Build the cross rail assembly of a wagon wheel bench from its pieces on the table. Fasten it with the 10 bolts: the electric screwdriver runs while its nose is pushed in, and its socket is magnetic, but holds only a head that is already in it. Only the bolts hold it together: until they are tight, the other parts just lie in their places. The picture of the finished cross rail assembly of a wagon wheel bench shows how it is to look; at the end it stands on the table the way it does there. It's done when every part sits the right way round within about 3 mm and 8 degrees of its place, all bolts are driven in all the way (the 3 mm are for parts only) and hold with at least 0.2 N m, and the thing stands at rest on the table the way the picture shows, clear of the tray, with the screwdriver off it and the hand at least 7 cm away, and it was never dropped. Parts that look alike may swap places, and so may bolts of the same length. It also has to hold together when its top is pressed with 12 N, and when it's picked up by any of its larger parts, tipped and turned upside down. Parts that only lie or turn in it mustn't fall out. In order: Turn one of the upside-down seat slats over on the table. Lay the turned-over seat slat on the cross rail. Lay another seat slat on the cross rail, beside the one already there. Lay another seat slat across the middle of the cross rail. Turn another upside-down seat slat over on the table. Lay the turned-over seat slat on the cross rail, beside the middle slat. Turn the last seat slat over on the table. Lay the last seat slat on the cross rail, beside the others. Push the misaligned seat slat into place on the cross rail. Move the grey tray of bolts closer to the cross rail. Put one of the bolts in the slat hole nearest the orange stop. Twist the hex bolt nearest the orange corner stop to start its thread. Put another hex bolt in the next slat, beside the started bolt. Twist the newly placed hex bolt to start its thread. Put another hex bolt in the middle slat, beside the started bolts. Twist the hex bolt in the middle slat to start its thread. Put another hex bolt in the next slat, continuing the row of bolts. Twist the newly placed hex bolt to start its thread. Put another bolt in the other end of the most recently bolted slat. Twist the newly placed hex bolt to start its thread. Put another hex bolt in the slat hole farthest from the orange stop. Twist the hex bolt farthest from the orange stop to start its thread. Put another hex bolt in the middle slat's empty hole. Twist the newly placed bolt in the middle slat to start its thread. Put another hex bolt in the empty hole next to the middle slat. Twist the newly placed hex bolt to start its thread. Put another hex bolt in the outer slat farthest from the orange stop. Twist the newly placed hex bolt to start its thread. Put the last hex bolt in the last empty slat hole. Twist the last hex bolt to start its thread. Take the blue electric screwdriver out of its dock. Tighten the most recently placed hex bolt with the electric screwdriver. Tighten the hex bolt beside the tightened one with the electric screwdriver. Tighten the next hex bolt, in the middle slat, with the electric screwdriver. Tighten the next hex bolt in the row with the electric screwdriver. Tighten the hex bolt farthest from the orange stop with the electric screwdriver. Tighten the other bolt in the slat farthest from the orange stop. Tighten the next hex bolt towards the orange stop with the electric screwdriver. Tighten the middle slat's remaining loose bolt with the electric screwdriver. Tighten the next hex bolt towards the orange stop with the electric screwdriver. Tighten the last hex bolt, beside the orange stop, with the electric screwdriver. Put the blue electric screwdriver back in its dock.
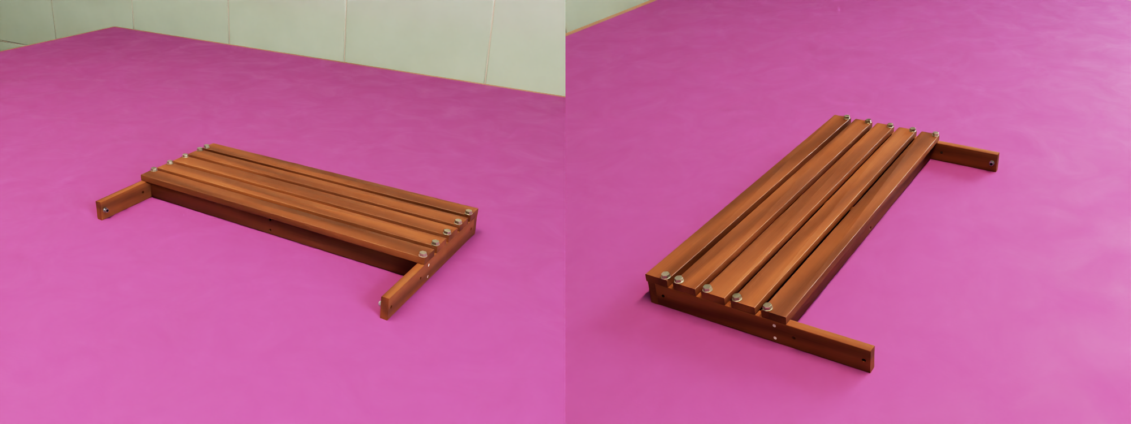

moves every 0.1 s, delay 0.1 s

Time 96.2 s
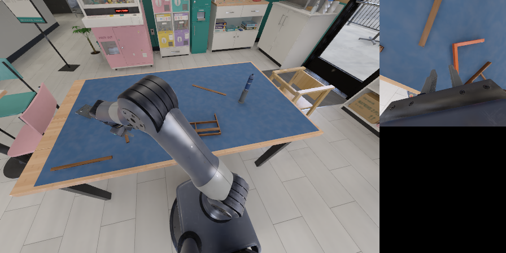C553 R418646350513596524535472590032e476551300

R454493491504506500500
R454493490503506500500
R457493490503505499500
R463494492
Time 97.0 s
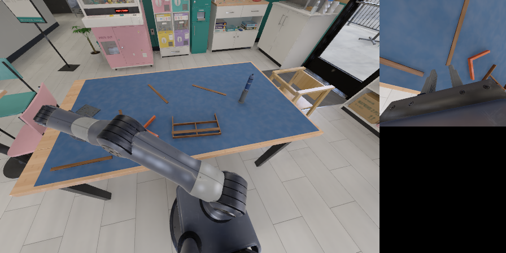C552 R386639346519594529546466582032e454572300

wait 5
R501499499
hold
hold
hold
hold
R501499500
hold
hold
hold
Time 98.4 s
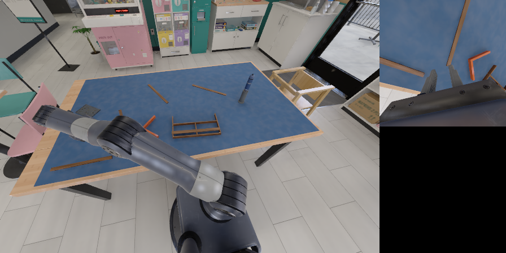C553 R387641343518594529544466583032e457575298

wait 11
R499501497499499501500
R495506492498496501500
R489512485496490501500
R484518477492482502500
R481521472489476502500
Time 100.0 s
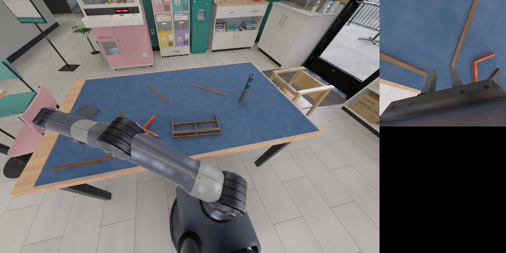C553 R383646338514596526535471589032e455576296

R479524470487473503500
R478527469486471503500
R480526472486472503500
R483527476488476503500
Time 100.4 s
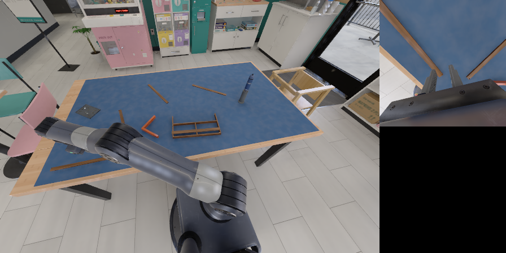C553 R374657325503600509495491599032e452583296

R490527484493485502500
R496524491497493501500
R499518497
R500511500
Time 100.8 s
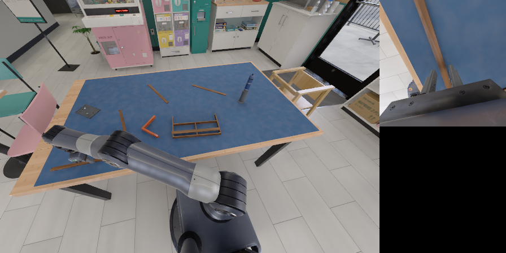C553 R370668319500600500476500597032e449590296

hold
R502499500
hold
hold
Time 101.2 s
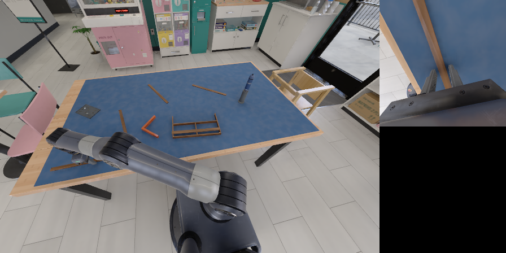C553 R370670320500600500476500597032e449591296

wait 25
R501501499
R501502499
hold
R500500500
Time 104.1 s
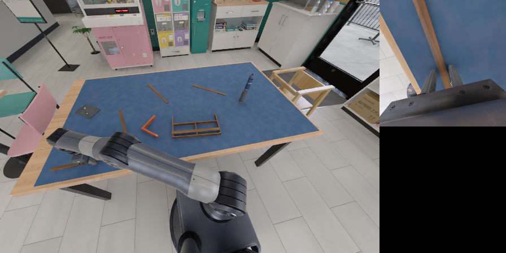C553 R370671319500600500476500597032e449591296

R500500500500499500495
hold
R501499500500500501495
hold
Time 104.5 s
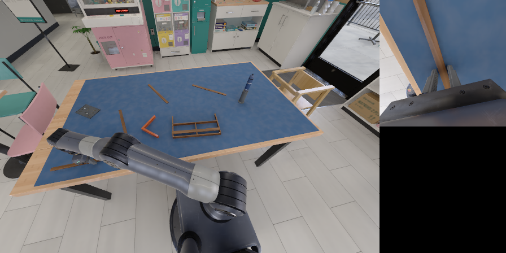C553 R370671319500600500475500597024e449591296

R501499499500500500495
R501499499
R501499500500500500495
hold
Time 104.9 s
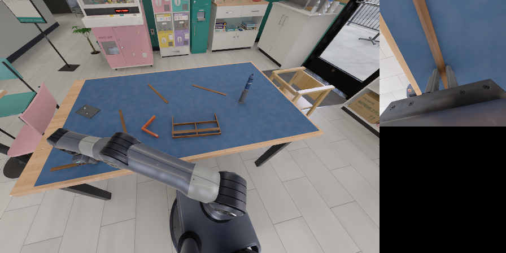C553 R370671319500600500475500597019e449591296

hold
hold
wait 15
R503491500
R507481501
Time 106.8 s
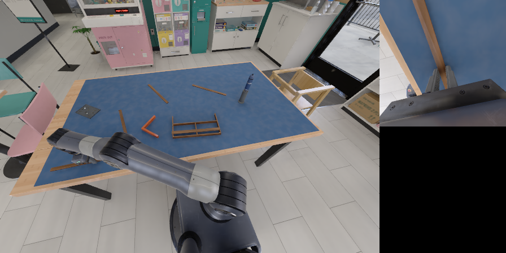C553 R370670319500600500476500597018e449590296

R518473505
R531473508
R543477511501501500500
R549485512
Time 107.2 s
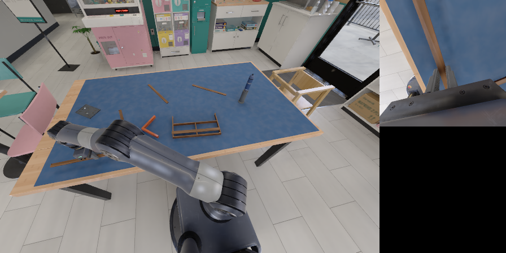C553 R382660323499600501476499597018e458571297

R550492512501501500500
R551496513502502500500
R552498514503502500500
R552499514
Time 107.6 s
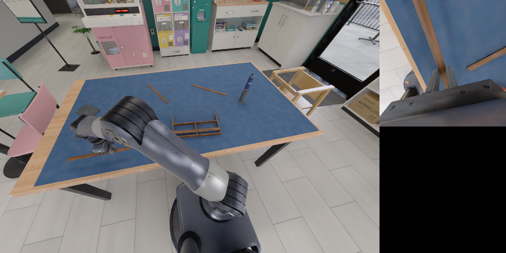C553 R404658329498600503478496598018e472554298

R551499514502501500500
R551499513502502500500
R551500513503502500500
R551500514
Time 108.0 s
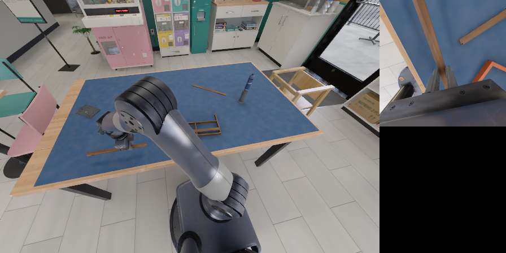C553 R426658335498600507480493598018e484544299

R550499513502501499500
R551498513502502500500
R550498513503502500500
R551499514
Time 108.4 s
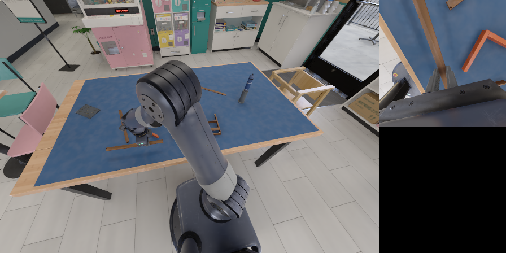C553 R445659340498599510484490598018e493539297

R552500514502501500500
R552500515503502500500
R552499514503502500500
R550499513502502500500
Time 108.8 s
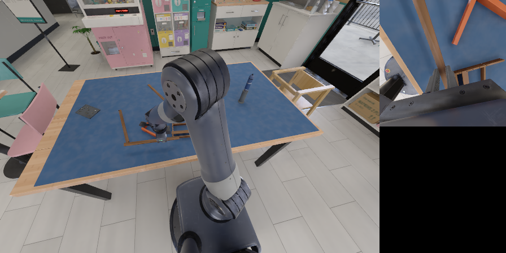C553 R468659346498599513486487598018e504535298

R551499514502501500500
R552499514503501499500
R552499513503502499500
R552499513503502500500
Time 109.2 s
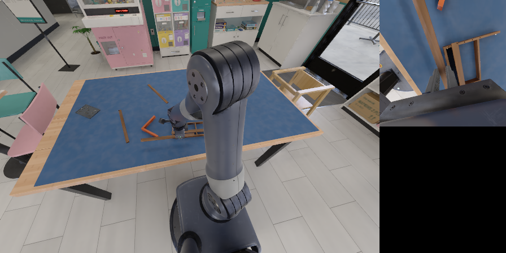C553 R490659351498599516488484598018e514532298

R553499514503502500500
R552500514
R551500514502501499500
R551500514502501499500
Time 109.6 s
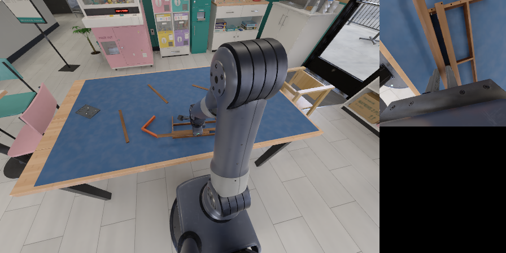C553 R512659357498598519490481598018e524531299

R544506512
R535515510
R520518506
R507516503
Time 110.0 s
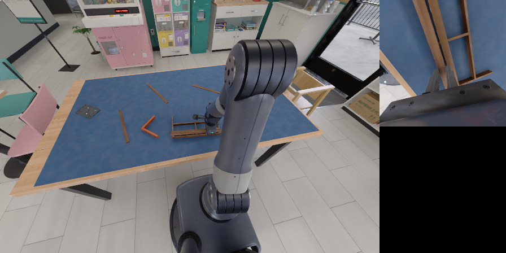C553 R527664361498598520490480597018e529534306

R501510501
hold
hold
hold
hold
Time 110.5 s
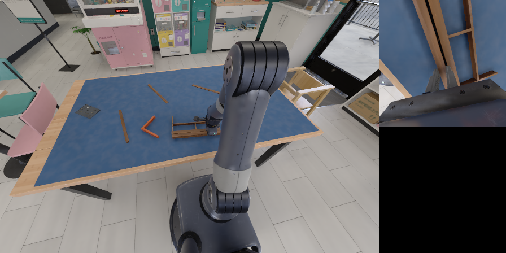C553 R527666361498598520490480597018e529535308

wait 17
R501501499501501501500
R501502499
R500502499
hold
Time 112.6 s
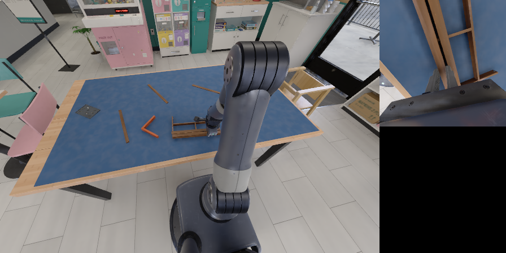C553 R527667361497598521491479597018e529535309

R500500500
hold
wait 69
R500500500500500500514
R500500500500500500505
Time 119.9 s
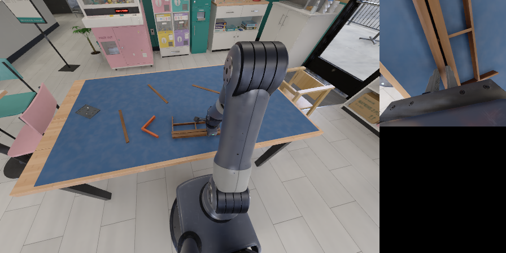C553 R527667361498598521491479597020e529535309

hold
hold
R501495499
R500485499
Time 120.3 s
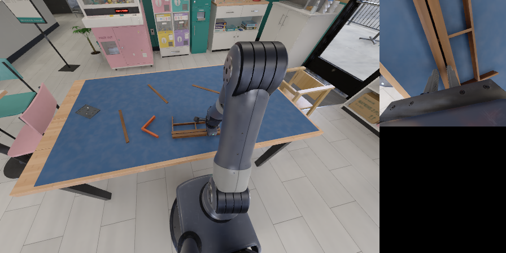C553 R527667361498598521491479597023e529535308

R500481498495500500500
R500483497488500499500
R501487497485499498500
R501490497487499499500
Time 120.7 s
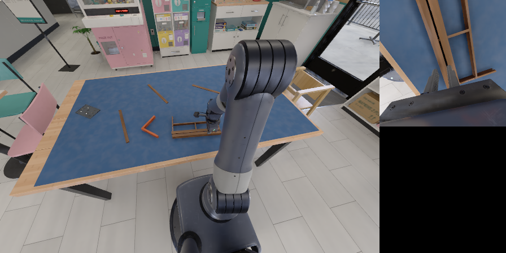C553 R527659360499600507491493599023e529533305

R501493497492500499500
hold
hold
hold
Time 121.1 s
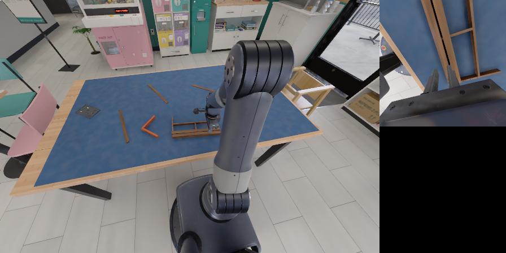C553 R528658360500600500491500600023e529534306

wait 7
B501498500
B506490500
B513477500
B520464501
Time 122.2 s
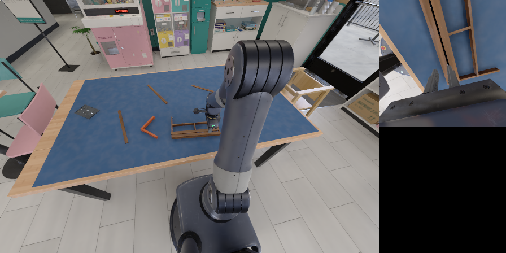C553 R534658364500600500490500599023e536534310

R502500501 B525456501
B527453500
B527453500
B524459501
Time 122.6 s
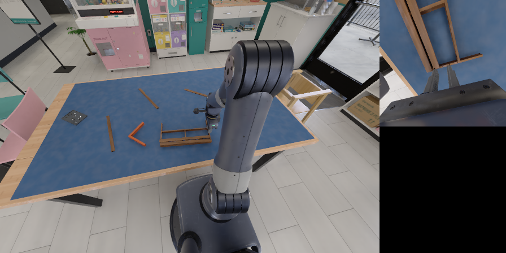C553 R532656367500600500490500599023e534532313

B519468501
B511480500
hold
hold
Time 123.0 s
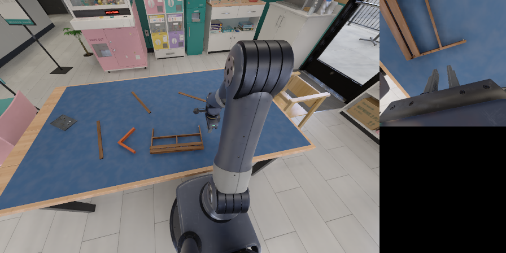C553 R530658359500600500491500600023e531534305

hold
hold
hold
hold
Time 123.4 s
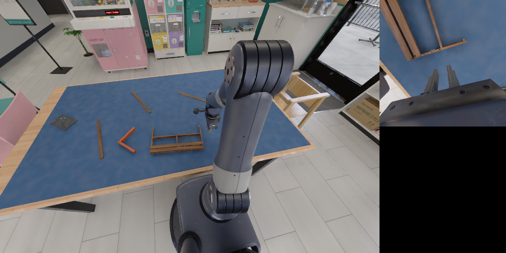C553 R530654360500600500491500600023e532530306

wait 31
R500500501500500500509
R501500509
R501501519
R502501531500503500500
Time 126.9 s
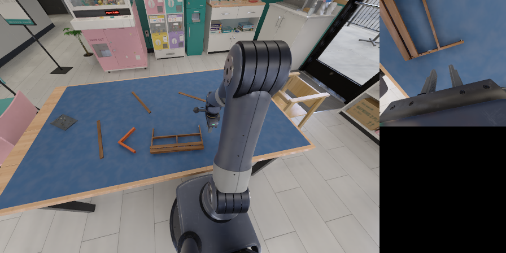C553 R530654365500600500491500600032e532531309

R503501540500506500500
R503502544500509500500
R503502546500510500500
R503502548501511500500
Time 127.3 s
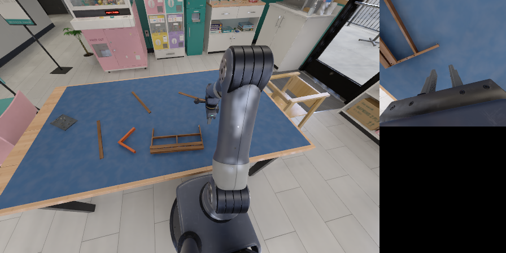C553 R532655384500600499503501600032e532539322

R503502547501511500500
R502501546500511500500
R502501546500511501500
R503502547501511501500
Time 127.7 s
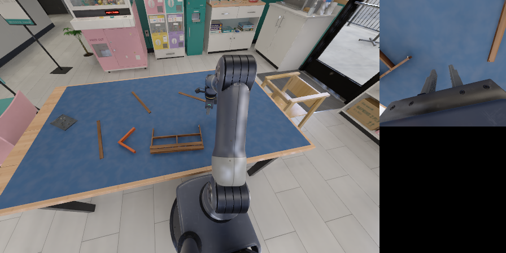C553 R533656405500600499520501598032e533550334

R503502547501511500500
R503502546501511500500
R503502546501511500500
R503503545501510500500
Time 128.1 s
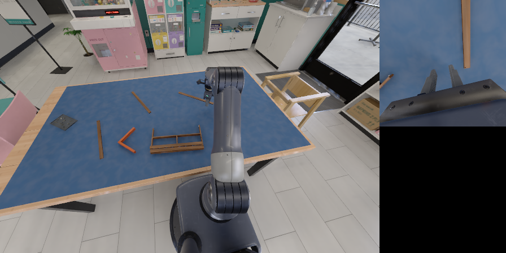C553 R534657425500600500537500593032e533566347

R502506543500508500500
R502514531501505500500
R501521518501502500500
R500520509
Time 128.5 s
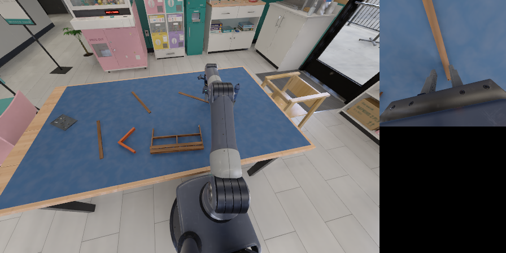C553 R535663439500600499545501590032e534588356

R500515503
R500507500
hold
hold
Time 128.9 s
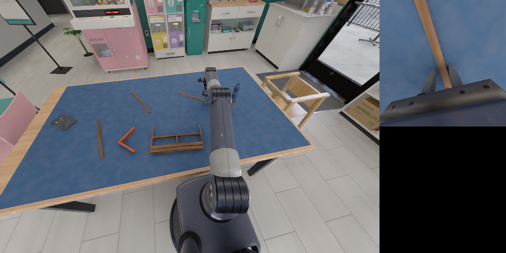C553 R535668440500600500544500590032e534591357

R500499499
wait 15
R501500500
R500501501
R500502500
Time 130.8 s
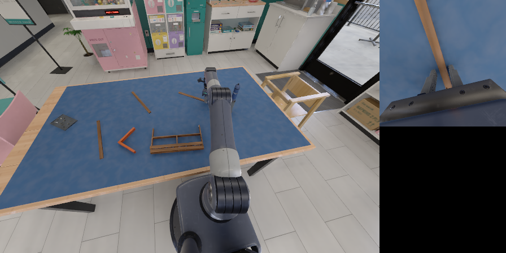C553 R535668440500600500544500590032e534592357

R500501499
hold
hold
R500499500500500500495
